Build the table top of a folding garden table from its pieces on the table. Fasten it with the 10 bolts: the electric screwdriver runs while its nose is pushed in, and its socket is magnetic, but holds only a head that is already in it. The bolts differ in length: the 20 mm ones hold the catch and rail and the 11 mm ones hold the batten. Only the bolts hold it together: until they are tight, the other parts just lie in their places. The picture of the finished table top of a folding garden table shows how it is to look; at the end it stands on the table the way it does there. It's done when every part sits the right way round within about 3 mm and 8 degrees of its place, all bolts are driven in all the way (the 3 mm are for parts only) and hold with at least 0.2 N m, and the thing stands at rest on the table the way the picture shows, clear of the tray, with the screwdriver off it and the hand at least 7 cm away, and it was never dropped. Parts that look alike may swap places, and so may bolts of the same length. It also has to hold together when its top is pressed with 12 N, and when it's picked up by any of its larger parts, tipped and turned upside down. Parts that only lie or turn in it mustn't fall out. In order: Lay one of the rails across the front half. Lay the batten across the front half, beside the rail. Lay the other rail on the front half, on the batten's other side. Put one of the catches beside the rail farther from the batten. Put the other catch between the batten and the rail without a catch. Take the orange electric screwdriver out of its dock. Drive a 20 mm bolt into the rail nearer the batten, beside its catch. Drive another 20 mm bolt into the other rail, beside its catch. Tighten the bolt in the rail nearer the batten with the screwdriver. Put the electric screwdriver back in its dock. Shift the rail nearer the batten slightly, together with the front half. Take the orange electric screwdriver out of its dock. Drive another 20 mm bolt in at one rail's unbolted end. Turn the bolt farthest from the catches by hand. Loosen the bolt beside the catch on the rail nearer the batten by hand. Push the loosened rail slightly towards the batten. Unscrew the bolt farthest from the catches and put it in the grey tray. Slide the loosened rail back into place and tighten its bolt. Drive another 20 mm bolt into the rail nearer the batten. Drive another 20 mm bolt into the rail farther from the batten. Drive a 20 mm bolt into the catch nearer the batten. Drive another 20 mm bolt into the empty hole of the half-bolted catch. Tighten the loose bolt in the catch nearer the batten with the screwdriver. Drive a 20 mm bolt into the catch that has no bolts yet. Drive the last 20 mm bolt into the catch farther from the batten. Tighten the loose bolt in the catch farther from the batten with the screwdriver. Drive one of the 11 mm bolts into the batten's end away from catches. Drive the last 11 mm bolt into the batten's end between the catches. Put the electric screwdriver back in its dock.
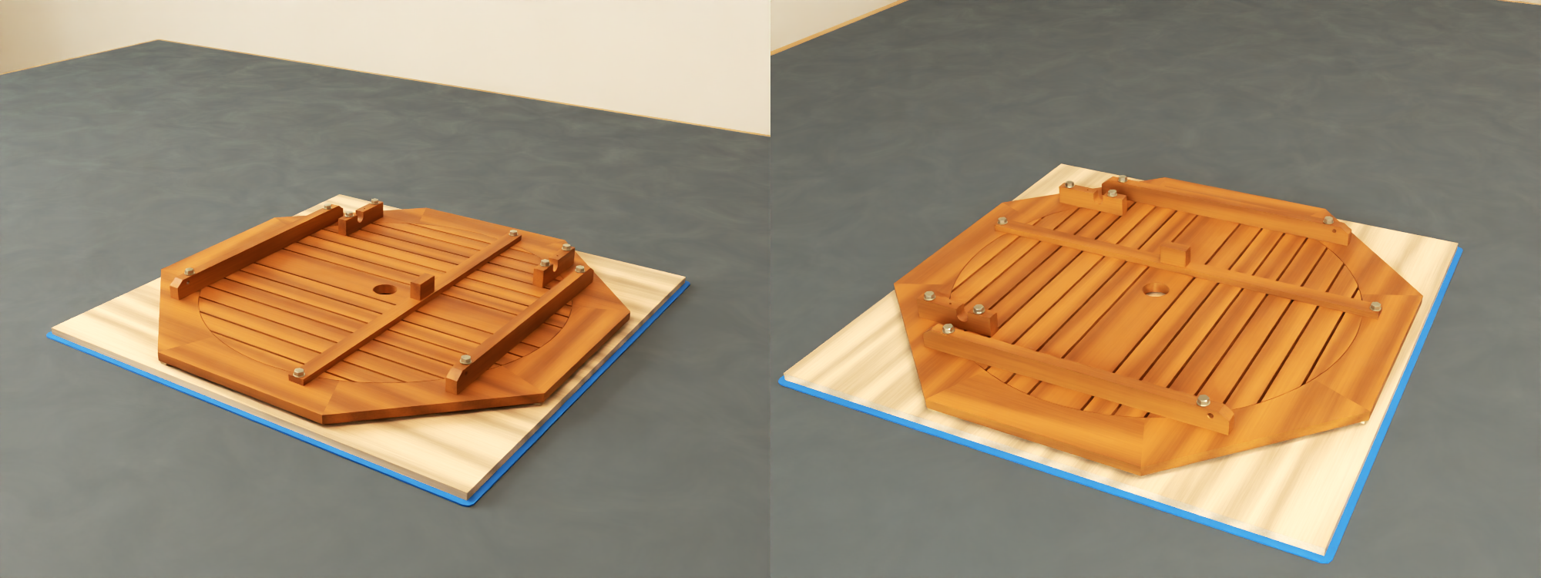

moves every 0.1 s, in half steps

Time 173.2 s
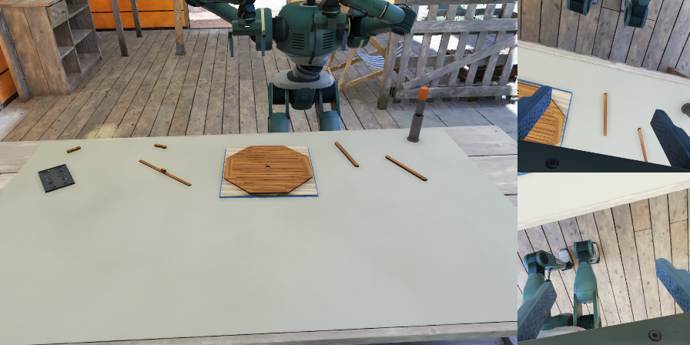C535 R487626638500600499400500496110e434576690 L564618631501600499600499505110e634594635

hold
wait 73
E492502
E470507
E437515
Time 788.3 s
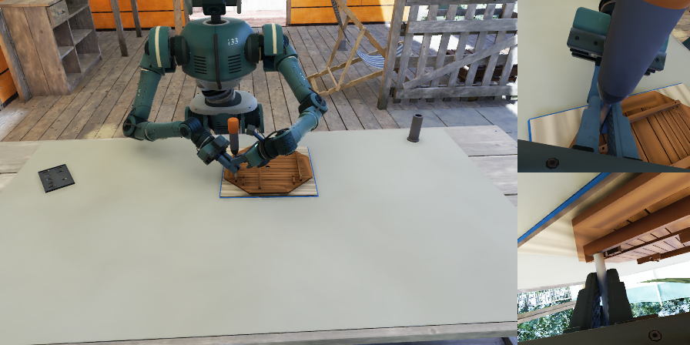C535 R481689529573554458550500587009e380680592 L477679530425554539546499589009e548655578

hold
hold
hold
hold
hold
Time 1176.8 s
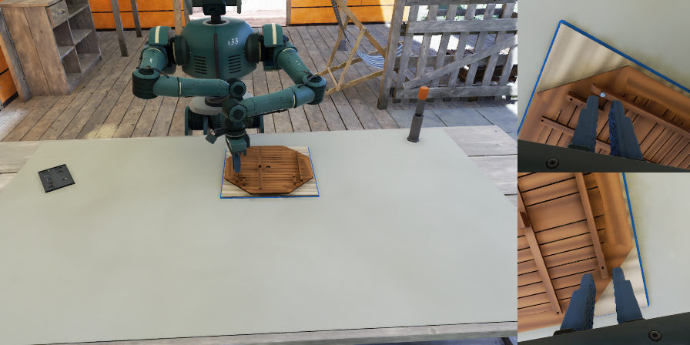C535 R478688570500599486400500501020e408621556 L479687529501600501473499596013e544633568

R497462518 L500458500
R499472516 L500466502
R502484510 L500480500
L500492500
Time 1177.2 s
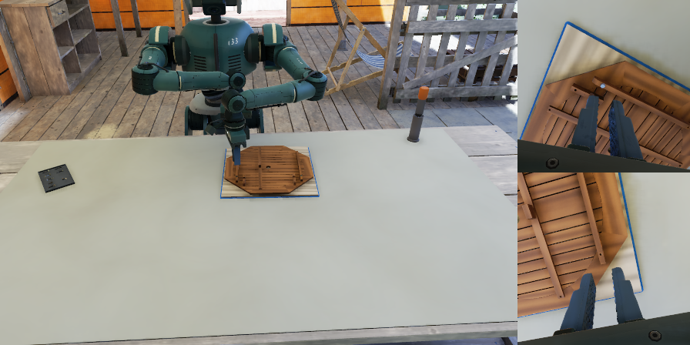C535 R478682573500599486400500501020e408618556 L479681529501600501473499596013e545630568

hold
hold
hold
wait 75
R500500500500500500540 L500500500502500500540
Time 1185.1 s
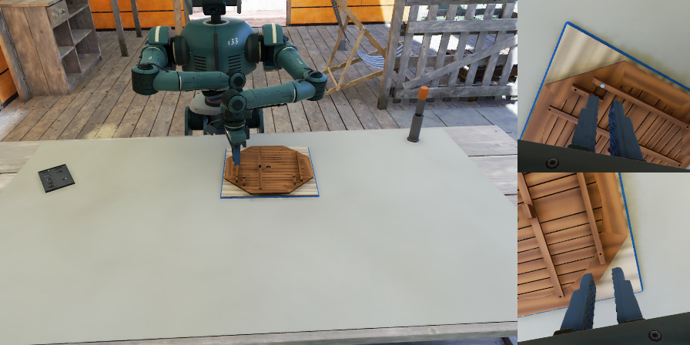C535 R478683573500599486400500501020e408618556 L479681529501600501473499596013e545629568

R494500498500506500540 L508500508506500502540
R484500497500516500540 L519498521512500503540
R468500494498530498540 L536492538522498507540
R454500492498544498540 L551488554533498512540
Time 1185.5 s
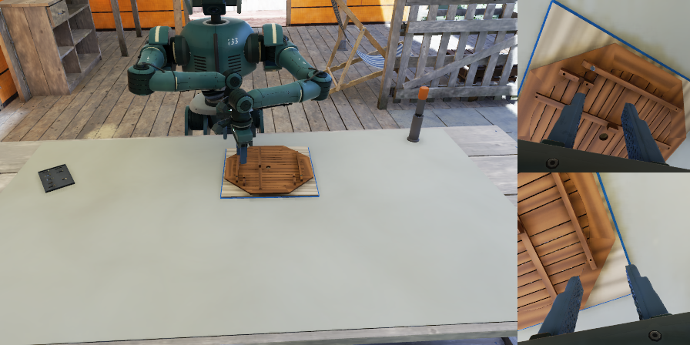C535 R472683572498599485402501517053e405618556 L485679535496599514473486595046e549630570

R446502489498552500540 L563484567539496516534
R442502489498558500540 L569480571541494518500
R439502487496560500540 L571480573539492520500
R439502487496560500532 L571480571539490524500
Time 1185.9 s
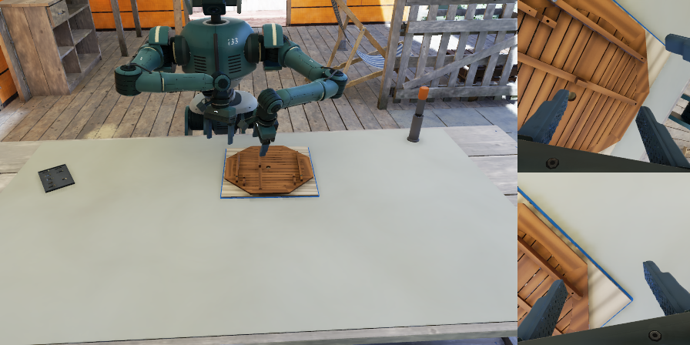C535 R460683569493599485418502557089e394619557 L499676550481589541472455585075e564633579

R438502489496560500500 L573480572537486526500
R439502487496560500500 L575478570533484528500
R439500487494560500500 L575478566529482527500
R438500489494560500500 L575478564527480527500
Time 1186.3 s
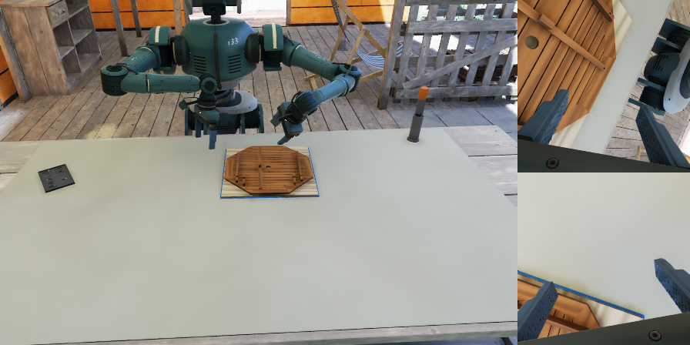C535 R446683567487598486452506588107e382619559 L516671565458572556474432569075e579634596

R438502489494560500500 L575478562525478527500
R440502489492560500500 L573478558521474527500
R438502489492560500500 L572482553515472527500
R438502489492560500500 L572484551513470525500
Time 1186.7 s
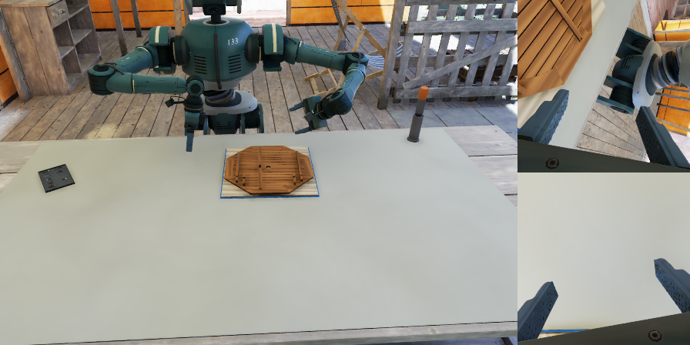C535 R433684565482598488496511599107e370620563 L532667577434553553478419554075e590630618

R438504489492560500500 L574484550509468522500
R440504491492560500500 L576486548507466520500
R440502491492560500500 L576484546503466518500
R440500489492560500500 L578484546501464514500
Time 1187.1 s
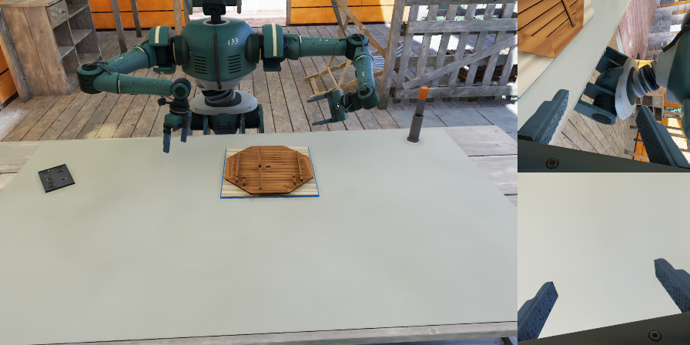C535 R420684563478597492540517590107e359621569 L549663587415540535477413545075e594618639

R438502489490560502500 L578486546500462510500
R438502489490558502500 L578488546496460508500e487448571
R438504489490558502500e458496538 L582490544492460506500
R436504489490560502500 L586488544490460502500e481456559
